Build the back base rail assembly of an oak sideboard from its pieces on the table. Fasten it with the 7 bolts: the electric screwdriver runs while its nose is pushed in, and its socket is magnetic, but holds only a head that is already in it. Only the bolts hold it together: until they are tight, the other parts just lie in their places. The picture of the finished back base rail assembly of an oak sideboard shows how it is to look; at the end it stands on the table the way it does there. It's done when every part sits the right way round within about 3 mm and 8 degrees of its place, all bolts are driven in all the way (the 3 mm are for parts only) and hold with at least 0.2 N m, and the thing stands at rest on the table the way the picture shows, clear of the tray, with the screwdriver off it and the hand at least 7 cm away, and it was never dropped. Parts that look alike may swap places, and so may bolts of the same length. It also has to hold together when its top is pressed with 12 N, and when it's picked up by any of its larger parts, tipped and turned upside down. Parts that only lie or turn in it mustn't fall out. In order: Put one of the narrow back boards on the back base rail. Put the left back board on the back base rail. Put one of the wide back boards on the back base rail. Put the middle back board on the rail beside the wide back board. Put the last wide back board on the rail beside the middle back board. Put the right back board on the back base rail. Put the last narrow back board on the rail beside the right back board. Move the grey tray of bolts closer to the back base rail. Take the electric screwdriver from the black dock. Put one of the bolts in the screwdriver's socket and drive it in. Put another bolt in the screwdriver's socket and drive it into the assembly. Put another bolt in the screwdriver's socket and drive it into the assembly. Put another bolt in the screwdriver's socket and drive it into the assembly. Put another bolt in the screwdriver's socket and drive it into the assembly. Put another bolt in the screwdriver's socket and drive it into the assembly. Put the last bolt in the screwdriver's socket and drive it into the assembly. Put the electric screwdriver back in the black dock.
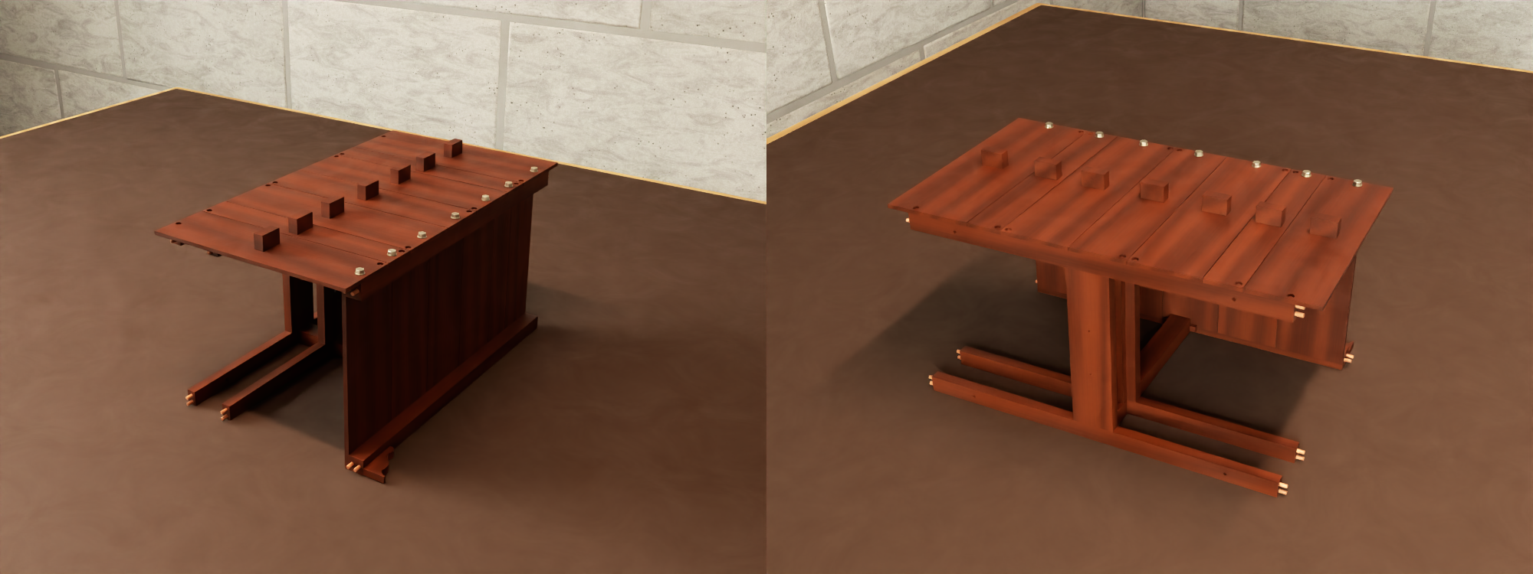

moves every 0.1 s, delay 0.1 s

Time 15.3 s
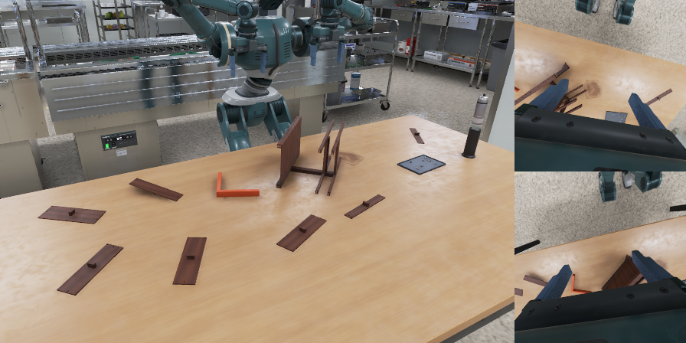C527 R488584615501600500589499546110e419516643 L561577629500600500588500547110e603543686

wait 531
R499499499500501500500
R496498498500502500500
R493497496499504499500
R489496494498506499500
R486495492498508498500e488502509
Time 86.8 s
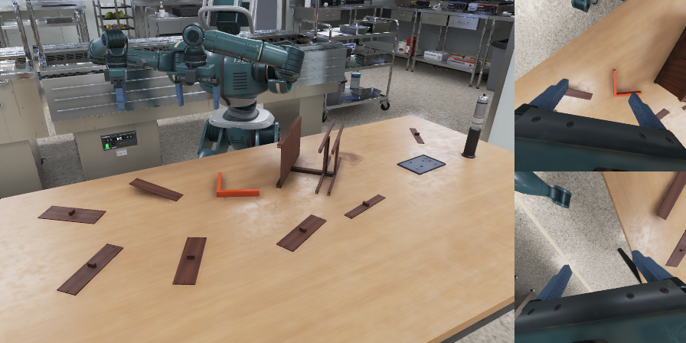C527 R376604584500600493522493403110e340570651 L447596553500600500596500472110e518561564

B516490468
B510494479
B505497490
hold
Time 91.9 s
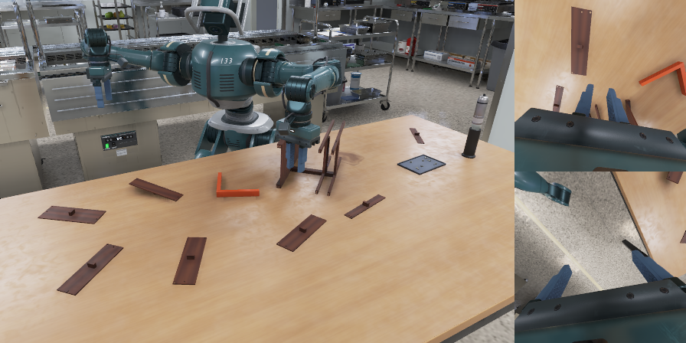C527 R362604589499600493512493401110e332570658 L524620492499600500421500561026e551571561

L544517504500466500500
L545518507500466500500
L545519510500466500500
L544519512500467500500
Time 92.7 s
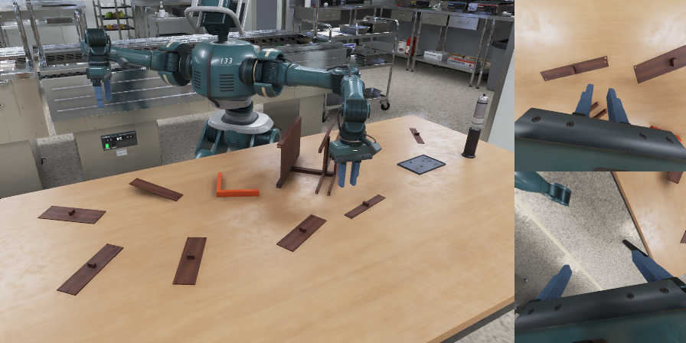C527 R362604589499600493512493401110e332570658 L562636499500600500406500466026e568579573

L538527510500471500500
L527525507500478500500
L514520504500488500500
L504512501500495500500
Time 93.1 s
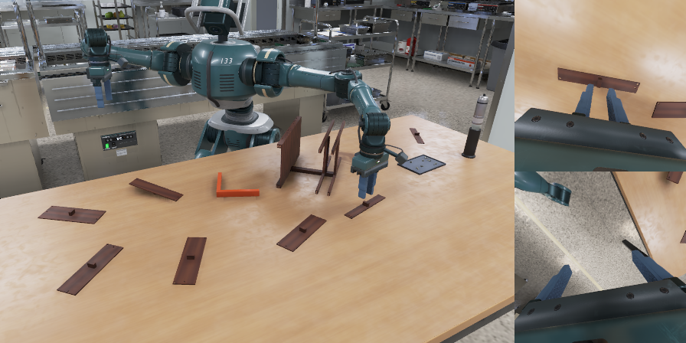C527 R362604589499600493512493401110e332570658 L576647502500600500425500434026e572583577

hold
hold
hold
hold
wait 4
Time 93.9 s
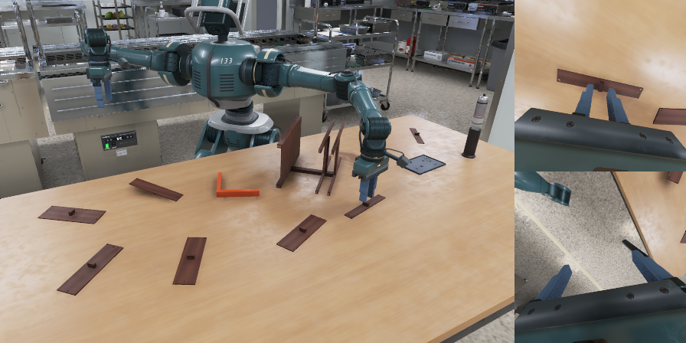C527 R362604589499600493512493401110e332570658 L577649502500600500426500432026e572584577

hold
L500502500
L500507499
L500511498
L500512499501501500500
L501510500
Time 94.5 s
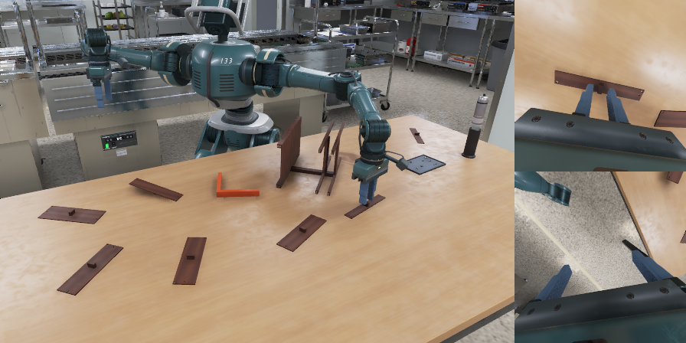C527 R362604589499600493512493401110e332570658 L577651502500600500426500432026e571584576

L501506500500500500500
L500502500
hold
L500499500500500500474
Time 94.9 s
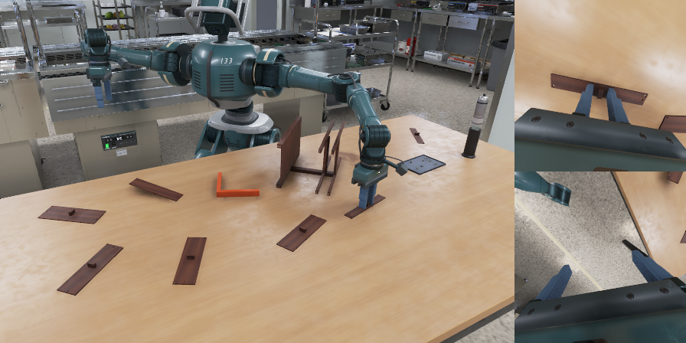C527 R362604589499600493512493401110e332570658 L577654502500600501426500433026e570585575

hold
hold
hold
hold
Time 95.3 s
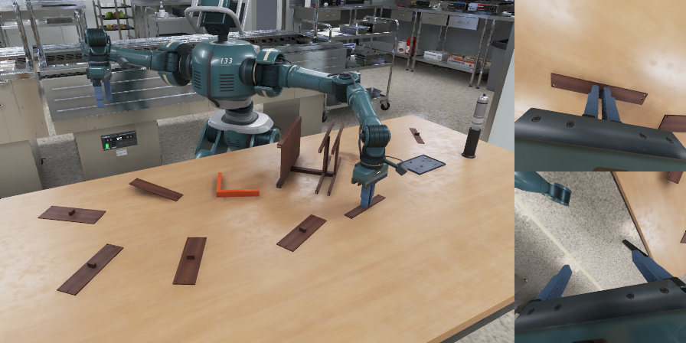C527 R362604589499600493512493401110e332570658 L577654502500600501426500433007e570585575

hold
L500498500
L500491500
L500485500
L500484500
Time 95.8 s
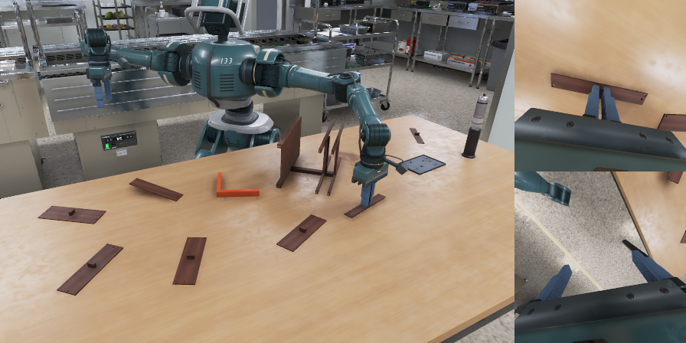C527 R362604589499600493512493401110e332570658 L577652502500600501426500433007e571585576

L500487500e500493501
L500493499
hold
hold
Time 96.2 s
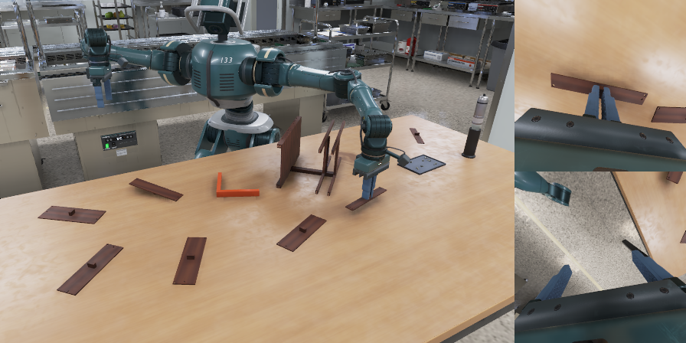C527 R362603589499600493512493401110e332570659 L577647502500600501426500433007e571582576

hold
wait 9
B501499502
B504496509
B511490521
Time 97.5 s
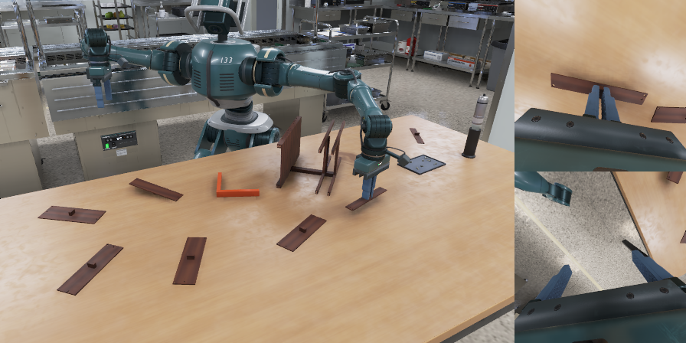C527 R362604589499600493512493401110e332570658 L577647502500600501426500433007e571582576

B519483536
L499500500 B526477549
B531473559
B535470566
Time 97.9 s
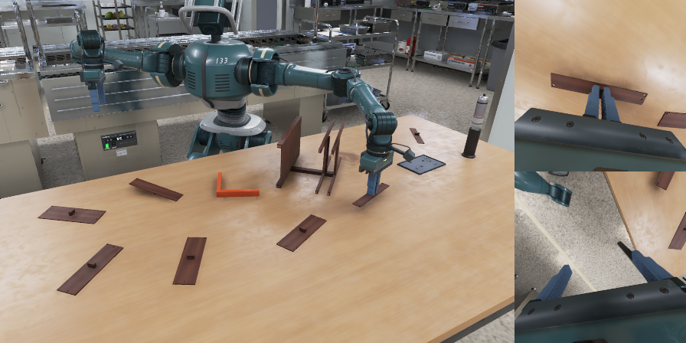C527 R360604575499600493521493403110e324570642 L583647509500600501433500426007e570582582

B537468571
B538467573
B539467573
B537469569
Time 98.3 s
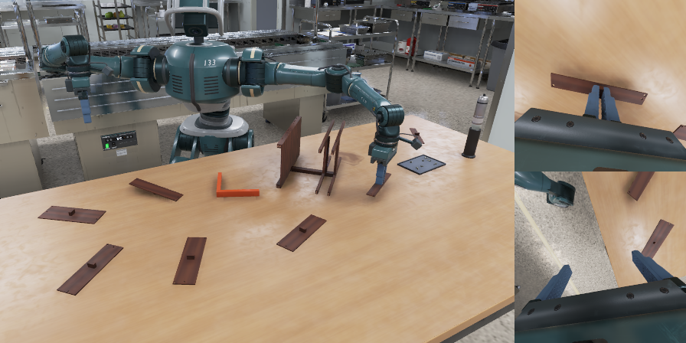C527 R362604547501600493540493409110e313570604 L593647526500600501449500414007e566582596

B533472563
B527477553
B522481543
B515487529
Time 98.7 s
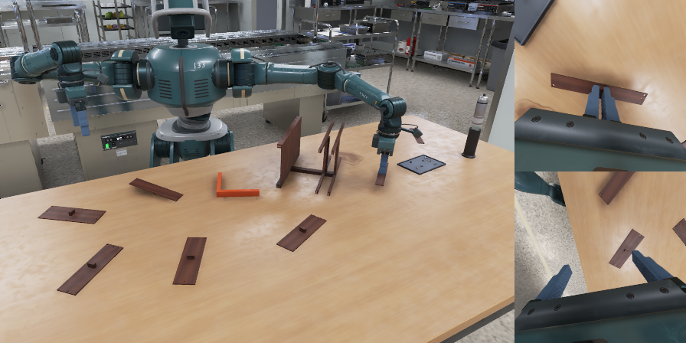C527 R369604520502600493557493418110e310570568 L600647544500600501466500406007e560582607

B507493515
hold
hold
hold
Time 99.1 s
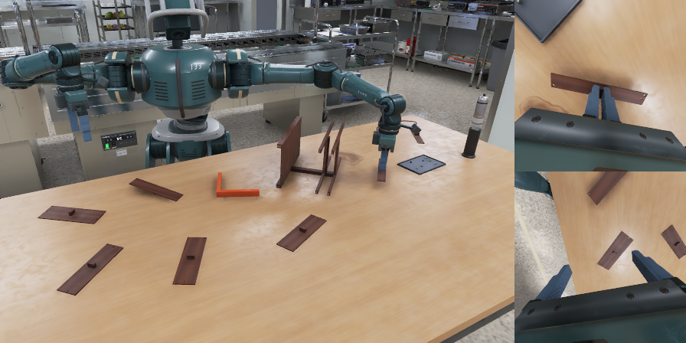C527 R372604513503600493561493421110e311570557 L601647549499600501471500404007e558582610

hold
hold
hold
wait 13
L500493500500502500500
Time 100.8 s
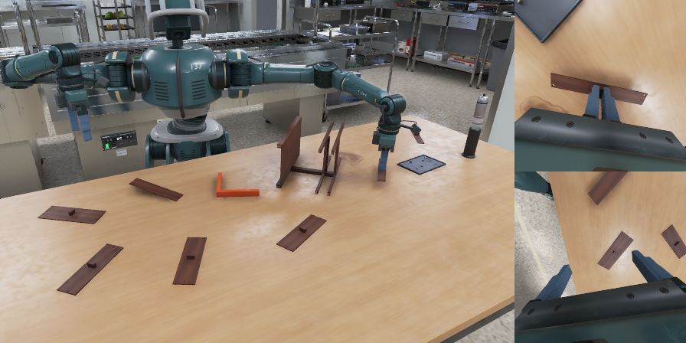C527 R372604513503600493561493421110e311570557 L601647549500600501471500404007e558582610

L499483500500506500500
L494469499499511500500
L488458498498516500500
L478453496497521499500
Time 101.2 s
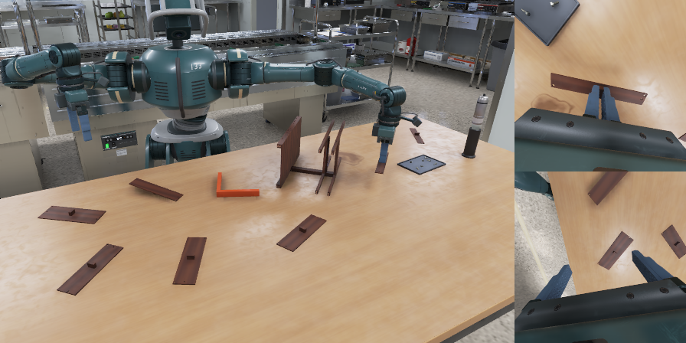C527 R372604513503600493561493421110e311570557 L600638549500600500461499408007e558581611

L470456494496524498500
L463461491495525498500
L459466490494524498500
L456468490494525497500
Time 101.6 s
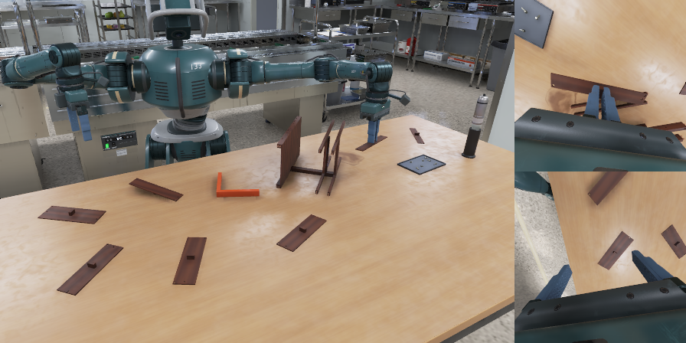C527 R372604513503600493561493421110e311570557 L586620546502600493432496427007e559579618

L454470490494524497500
L453472489494524496500
L453474490494524495500
L450477490495526495500
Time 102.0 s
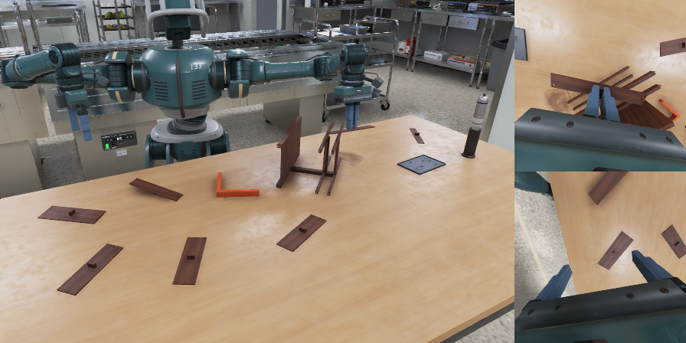C527 R372604513503600493561493421110e311570557 L567608542504598483411496455007e559579622

L448480490496527494500
L448488490500529494500e498488488
L451498493504530495500
L462513496510528497500
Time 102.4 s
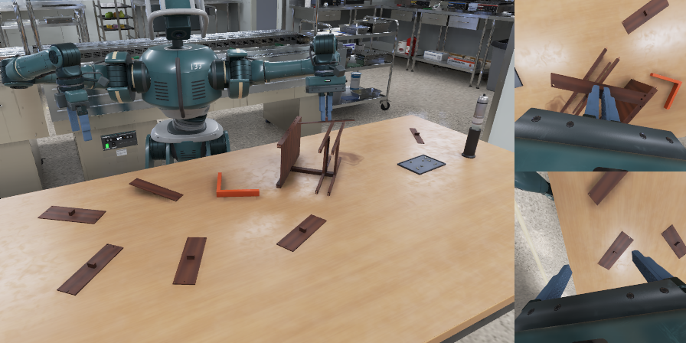C527 R372604513503600493561493421110e311570557 L546601538505597478400504494007e559576619

L474527499515525500500
L487531501515518501500
L495525502511511502500
L499515502506505501500
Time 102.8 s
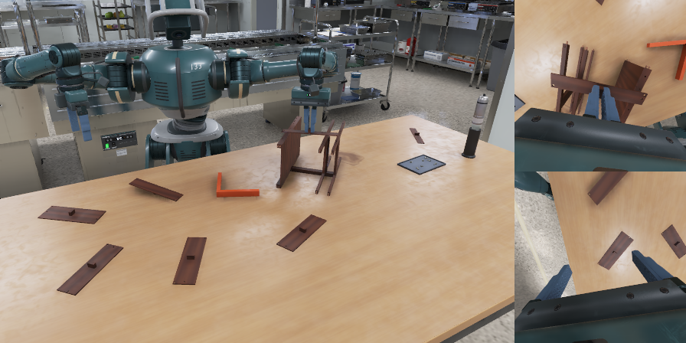C527 R372604513503600493561493421110e311570557 L536611538501600496404502527007e557573611

L500506501
L500501500500500500500
hold
hold
hold
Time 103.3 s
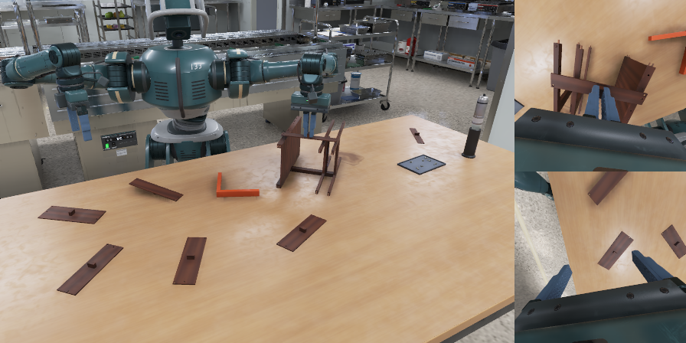C527 R372604513503600493561493421110e311570557 L536613538500600499405500530007e557574609

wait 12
L501502501
L502503502
L502504502
hold
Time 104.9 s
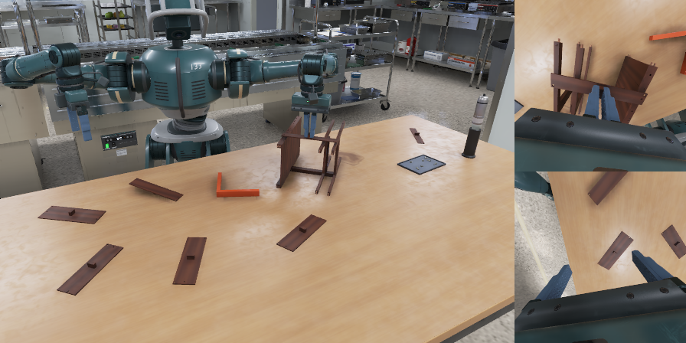C527 R372604513503600493561493421110e311570557 L536614538500600499404500530007e557574610

L500503500
L499503500
L500503500
L500503500
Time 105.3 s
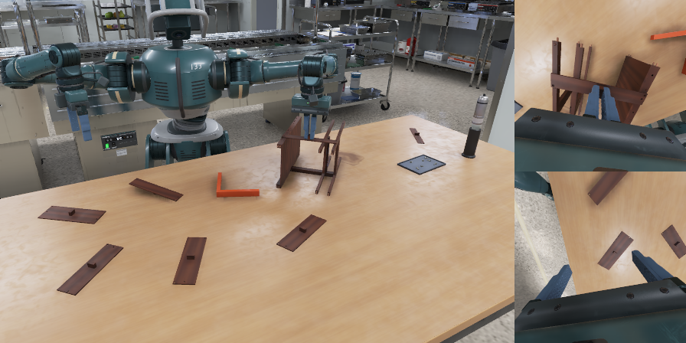C527 R372604513503600493561493421110e311570557 L536615539500600499404500530007e557575610

hold
L500503500501500500500
L501503500
hold
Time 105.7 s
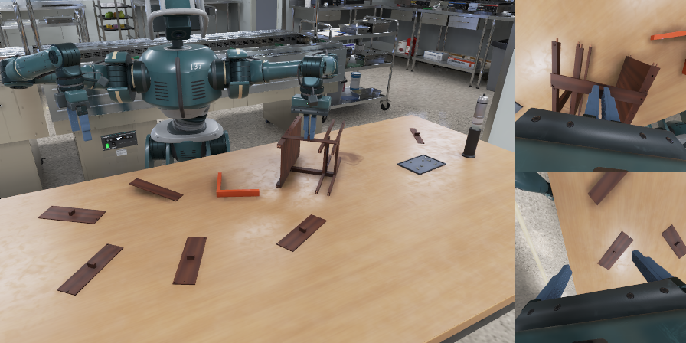C527 R372604513503600493561493421110e311570557 L536616538500600500405500530007e557575610

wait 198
R500498499500499500460
R500495497500498500460
R498500493500494501460
R496512487501488501460
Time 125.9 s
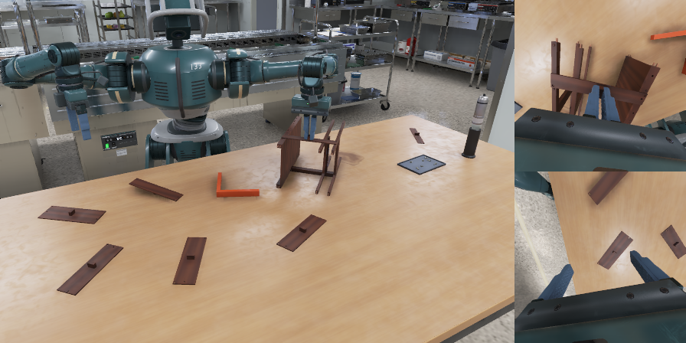C527 R372603513503600493562493422099e311569557 L536616538500600500405500530007e557575610

R494526481502483501460
R493536476501480502460
R493543474501478502460
R493545474501478502463
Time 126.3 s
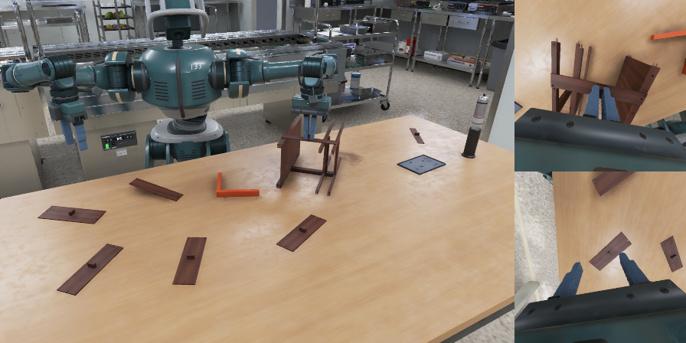C527 R369612505502600496578495438063e312573555 L536616538500600500405500530007e557575610

R493546474501479501500
R493547476501479501500e508513490
R493546478501481501500
R495544482501484501500
